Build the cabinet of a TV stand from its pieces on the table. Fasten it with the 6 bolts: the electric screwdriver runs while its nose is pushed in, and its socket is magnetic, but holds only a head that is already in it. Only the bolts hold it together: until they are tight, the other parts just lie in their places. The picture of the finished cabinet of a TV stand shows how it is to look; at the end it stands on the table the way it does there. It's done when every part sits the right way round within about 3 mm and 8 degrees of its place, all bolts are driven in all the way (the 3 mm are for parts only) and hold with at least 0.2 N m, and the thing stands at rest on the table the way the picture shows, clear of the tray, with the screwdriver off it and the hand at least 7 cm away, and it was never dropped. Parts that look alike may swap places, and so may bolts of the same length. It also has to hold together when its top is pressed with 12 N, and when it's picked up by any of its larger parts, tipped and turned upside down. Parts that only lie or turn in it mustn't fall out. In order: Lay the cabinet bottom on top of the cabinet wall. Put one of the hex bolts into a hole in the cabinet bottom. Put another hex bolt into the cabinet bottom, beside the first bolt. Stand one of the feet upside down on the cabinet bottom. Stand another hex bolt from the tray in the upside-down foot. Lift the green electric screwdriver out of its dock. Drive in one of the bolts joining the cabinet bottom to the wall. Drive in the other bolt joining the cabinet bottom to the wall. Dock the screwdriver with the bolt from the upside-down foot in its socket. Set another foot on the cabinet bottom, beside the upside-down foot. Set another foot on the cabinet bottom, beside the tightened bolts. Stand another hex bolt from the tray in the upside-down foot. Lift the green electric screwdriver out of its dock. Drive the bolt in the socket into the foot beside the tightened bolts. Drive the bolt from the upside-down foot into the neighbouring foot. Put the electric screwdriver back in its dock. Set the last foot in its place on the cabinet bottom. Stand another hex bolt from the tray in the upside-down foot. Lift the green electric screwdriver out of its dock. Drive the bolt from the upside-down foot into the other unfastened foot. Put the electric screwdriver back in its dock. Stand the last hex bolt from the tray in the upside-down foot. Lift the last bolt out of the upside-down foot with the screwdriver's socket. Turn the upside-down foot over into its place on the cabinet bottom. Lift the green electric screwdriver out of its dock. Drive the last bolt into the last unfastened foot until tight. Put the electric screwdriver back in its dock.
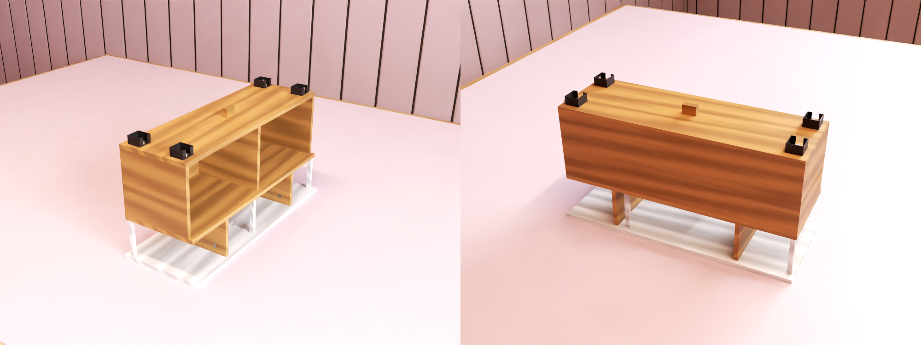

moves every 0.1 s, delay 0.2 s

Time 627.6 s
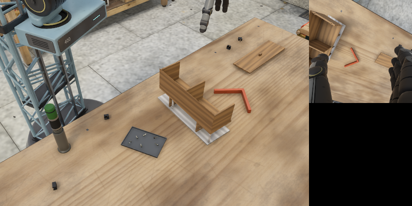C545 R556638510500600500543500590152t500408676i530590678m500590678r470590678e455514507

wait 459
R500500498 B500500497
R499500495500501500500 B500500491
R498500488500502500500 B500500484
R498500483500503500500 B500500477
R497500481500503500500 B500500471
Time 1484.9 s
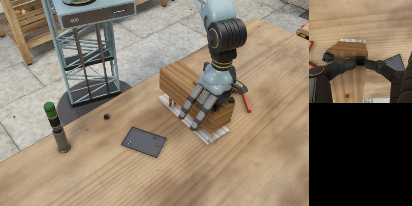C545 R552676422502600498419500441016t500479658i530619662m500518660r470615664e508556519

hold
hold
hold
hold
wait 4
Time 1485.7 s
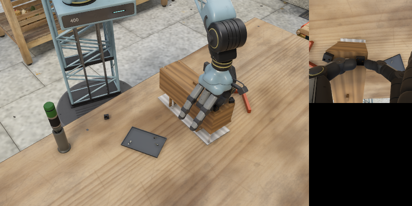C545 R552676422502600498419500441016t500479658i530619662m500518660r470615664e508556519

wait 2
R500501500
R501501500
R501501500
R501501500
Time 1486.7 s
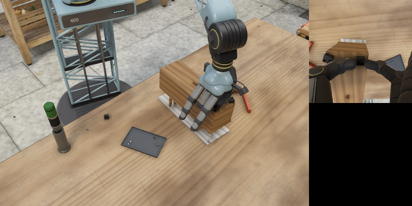C545 R552676422502600498419500441016t500479658i530619662m500518660r470615664e508557518

hold
hold
hold
hold
hold
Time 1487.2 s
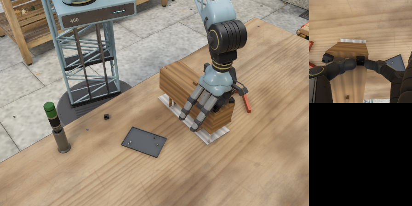C545 R552677422502600498419500441016t500479658i530619662m500518660r470615664e508557518

hold
hold
hold
hold
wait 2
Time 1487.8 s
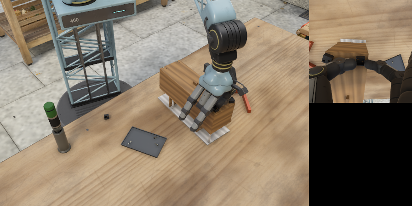C545 R552677422502600498419500441016t500479658i530619662m500518660r470615664e508557518

hold
hold
hold
hold
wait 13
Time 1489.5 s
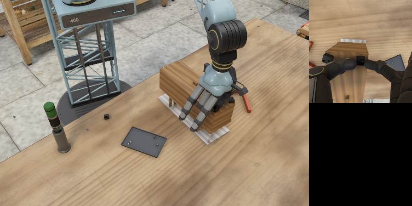C545 R552677422502600498419500441016t500479658i530619662m500518660r470615664e508557518

hold
hold
hold
hold
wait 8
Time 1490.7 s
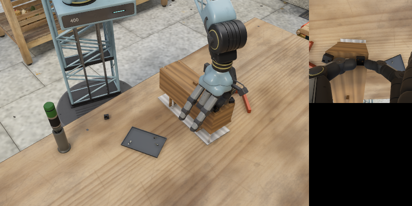C545 R552677422502600498419500441016t500479658i530619662m500518660r470615664e508557518

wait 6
Rt500501500m500499500
hold
Rt500499500m500501500
hold
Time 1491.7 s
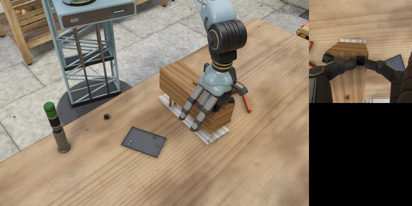C545 R552677422502600498419500441017t500479658i530619662m500519660r470615664e508557518

Rt500498500m500501500
Rm500501500
Rt500496500m500503500
Rt500497500i500501499m500504500r500502499
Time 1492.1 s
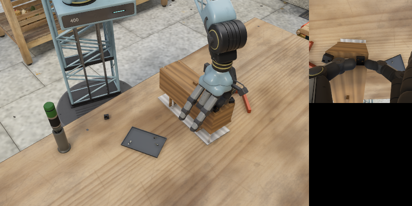C545 R552677422502600498419500441019t500477658i530619662m500520660r470615664e508557518

Ri500503497r500505496
Ri500504496r500507495
Rr500506495
R500498500r500505496
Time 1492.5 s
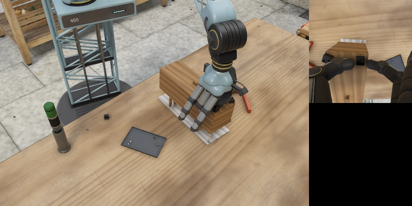C545 R552677422502600498419500441025t500475658i530618663m500523660r470619661e508557518

R500496500i500503497
R500495500
R500494500i500503497e502500504
Ri500504497
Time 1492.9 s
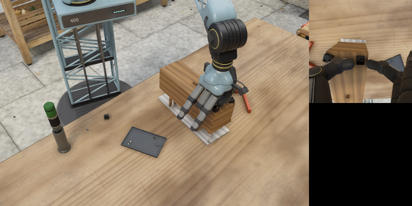C545 R552675422502600498419500441026t500474658i530617664m500524660r470625657e508556519

hold
hold
Ri500505496
Ri500505496
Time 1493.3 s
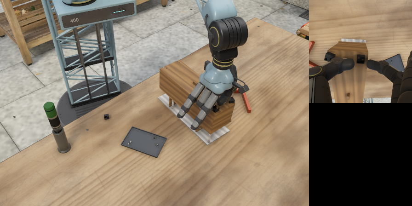C545 R552674422502600498419500441026t500474658i530620662m500524660r470625657e508556519

Ri500504496
hold
Ri500503497
Ri500503497
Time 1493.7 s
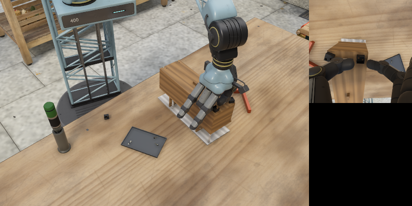C545 R552674422502600498419500441026t500474658i530622660m500524660r470625657e508556519

hold
Ri500505496
hold
Ri500504496
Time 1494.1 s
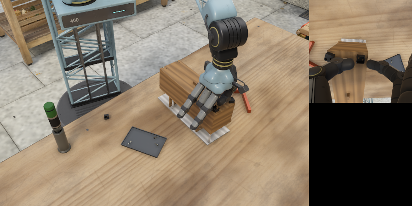C545 R552674422502600498419500441026t500474658i530621660m500524660r470625657e508556519

Ri500501499
hold
hold
hold
hold
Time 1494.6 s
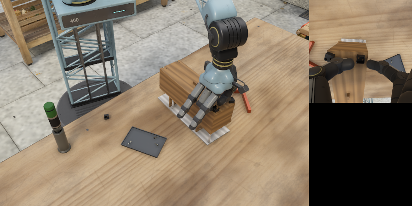C545 R552674422502600498419500441026t500474658i530625656m500524660r470625657e508556519

hold
hold
hold
hold
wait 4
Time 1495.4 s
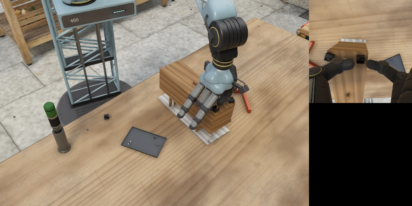C545 R552674422502600498419500441026t500474658i530625657m500524660r470625657e508556519

hold
hold
hold
hold
hold
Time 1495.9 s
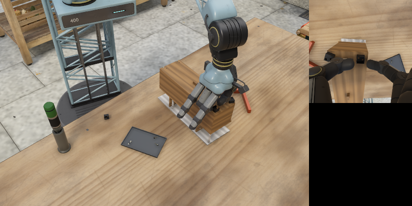C545 R552674422502600498419500441026t500474658i530625657m500524660r470625657e508556519

hold
hold
hold
hold
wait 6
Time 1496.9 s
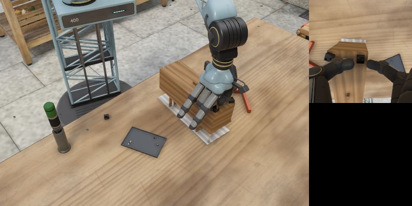C545 R552674422502600498419500441026t500474658i530625657m500524660r470625657e508556519

hold
hold
hold
hold
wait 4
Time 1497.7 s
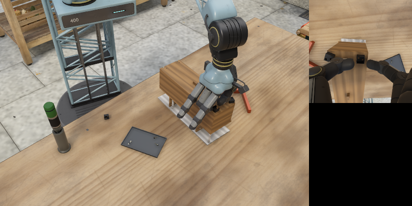C545 R552674422502600498419500441026t500474658i530625657m500524660r470625657e508556519

hold
hold
hold
hold
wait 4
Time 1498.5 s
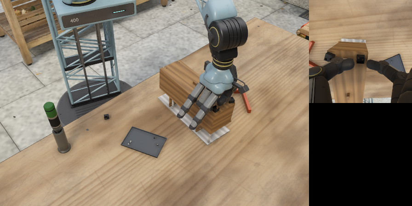C545 R552674422502600498419500441026t500474658i530625657m500524660r470625657e508556519

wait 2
R499497500
R497493501
R489491503m500499500
R476491505501501501500t500501500i500497503m500498499r500499501
R464494507502502501500i500495504r500497502
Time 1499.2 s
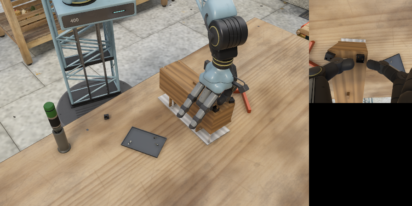C545 R552673422502600498419500441026t500474658i530625657m500524660r470625657e507554520

R456496509503503502500i500495504m500498499r500496503
R451498510504503503500t500501500r500497503
R450499510506504504500i500496503r500495504
R451499510507506505500i500496503m500499500r500495504
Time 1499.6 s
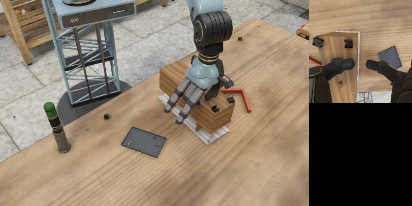C545 R536671426500600501417501444023t500475658i530620661m500522659r470621660e502546522

R451499510508506505500r500496503
R451499510508506505500t500501500m500499500r500498502
R450499509507506505500i500499501m500499500e492496494
R449500509507505505500i500508493m500500501r500508493
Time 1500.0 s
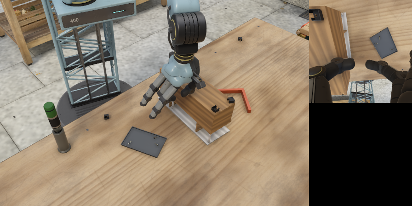C545 R519670430496599509414501450022t500475658i530617663m500521659r470617664e497543520

R448502510508505505500t500501500r500507494
R447504509508506505500r500505496
R449506509508506505500r500505496
R452508510507505506500
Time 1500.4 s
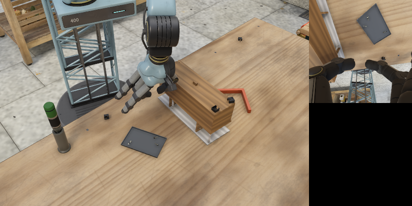C545 R495671435491597521409500458021t500476658i530622658m500521660r470621661e492540516

R453510510507505506500i500501500
R454515510507506505500r500502498e499511483
R453521508508506505500
R457529507507506505500
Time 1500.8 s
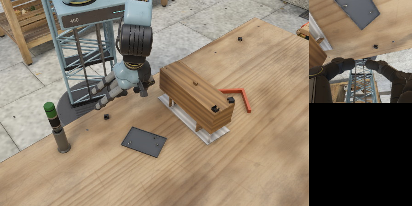C545 R478674439487595530407498464021t500476658i530625656m500521660r470623659e490541512

R465536507507505505500
R475542507506505504500r500503497
R483545505505504503500
R487543503504503502500
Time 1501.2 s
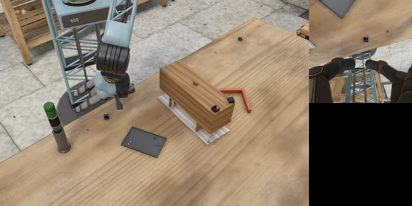C545 R459687443484589542404495472021t500476658i530625657m500521660r470623659e490552499

R490538503502502502500e506529482
R493530503
R496522504
R497513503500500500500
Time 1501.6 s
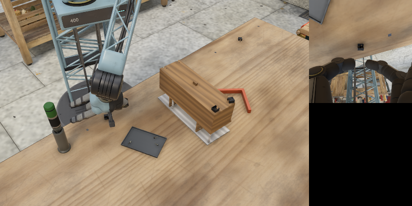C545 R454702444483586547403494476021t500476658i530625657m500521660r470622659e491562492

hold
R500501500
hold
hold
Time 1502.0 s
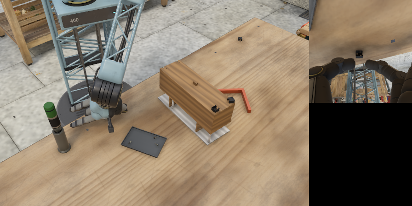C545 R453709446482586548403493476021t500476658i530625657m500521660r470622659e492566489

hold
hold
hold
hold
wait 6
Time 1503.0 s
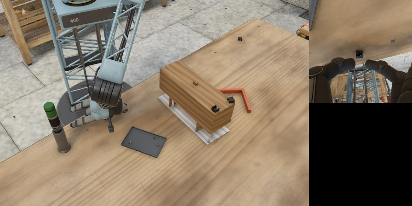C545 R453708446482586547403493476021t500476658i530625657m500521660r470622659e492566490

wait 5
R500501500
R500503501
R500506502
R500507502
R499507502
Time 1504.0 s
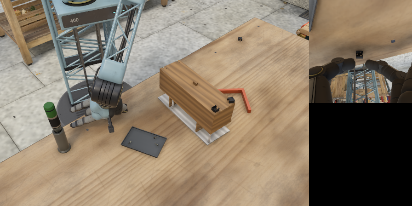C545 R453709446482586547403493476021t500476658i530625657m500521660r470622659e492567489

R499506502500501499500
R499506502
R500506502
R500505502
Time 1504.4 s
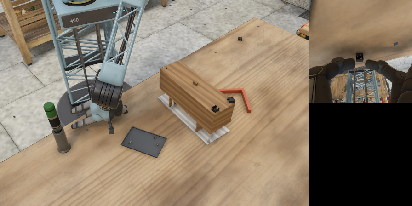C545 R453712447483586548403494477021t500476658i530625657m500521660r470622659e492568488

R499504502
R499504501
R499505501
R499505501
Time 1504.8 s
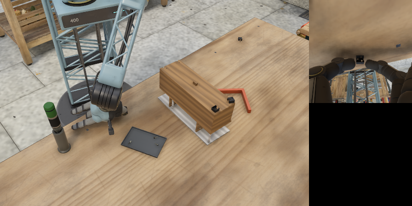C545 R453714447484586547403494477021t500476658i530625657m500521660r470622659e492569488

R499503501
hold
R500500500t500501500m500499500r500502498
Rt500504500m500496500
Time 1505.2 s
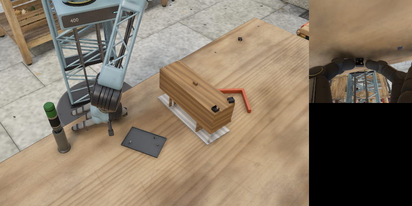C545 R453716448484586548403494477021t500476658i530625657m500521660r470622659e492570487

Rt500501499i500499501m500498499r500501499
Rt500501499i500497503m500498499r500500499
Rt500501499i500496503m500498499r500499500
Ri500496503
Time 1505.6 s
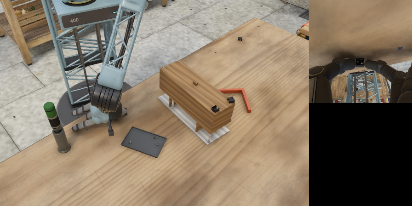C545 R453716448484586547403494477017t500478658i530625657m500519660r470621660e492570487

R500498501i500497502r500502499
R500496501i500494504
R500493501i500495504
R499494500
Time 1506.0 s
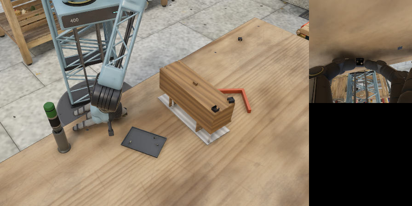C545 R453715448483586547403494477017t500478658i530620660m500518660r470617664e492569487

Rr500499501
Ri500499501r500498502
hold
Rr500500499
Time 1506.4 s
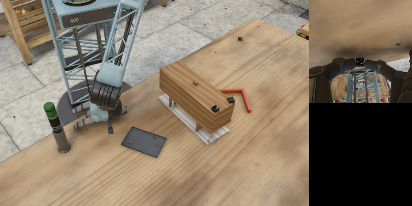C545 R452714448484587547403494477017t500478658i530616664m500518660r470620662e492568488

Rr500501499
hold
Rr500498502
hold
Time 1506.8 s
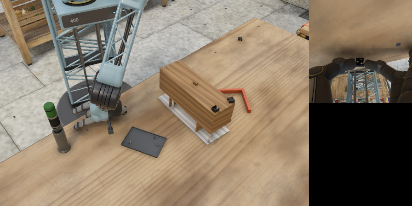C545 R452714448484586547403494477017t500478657i530616664m500518660r470618662e492568488

Rr500498501
Rr500502498
Rr500503498
Rr500499501
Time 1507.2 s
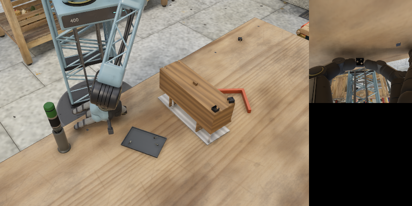C545 R452714448484586547403494477017t500478657i530616664m500518660r470616664e492568488

Rr500497502
Rr500498501
hold
Rr500499500
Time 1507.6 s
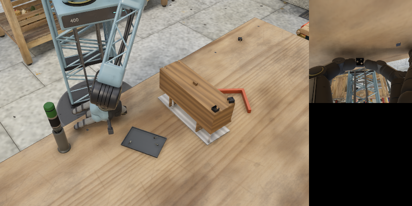C545 R452714448484586547403494477017t500478657i530616664m500518660r470617664e492568488

Rr500499501
hold
hold
hold
hold
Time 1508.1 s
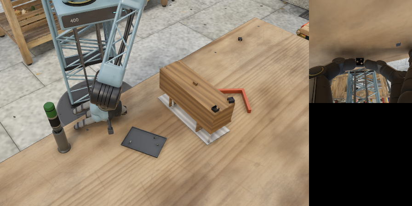C545 R452714448484586547403494477017t500478657i530616664m500518660r470615665e492568488

hold
hold
hold
hold
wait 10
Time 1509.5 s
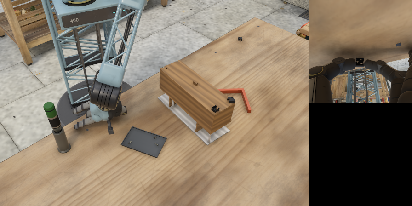C545 R452714448484586547403494477017t500478657i530616664m500518660r470615665e492568488

hold
R500499500
R501491501
R501480501500499500500e502488510
R503469501501496498500
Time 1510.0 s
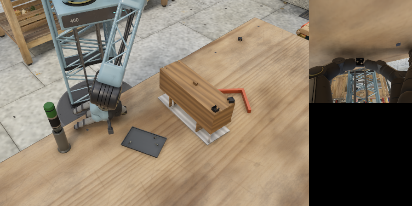C545 R452713448484586548403494477017t500478658i530616664m500518660r470615665e491567488

R506463501503492496500
R505461501505489493500
R504463501506487492500
R503467501507485491500
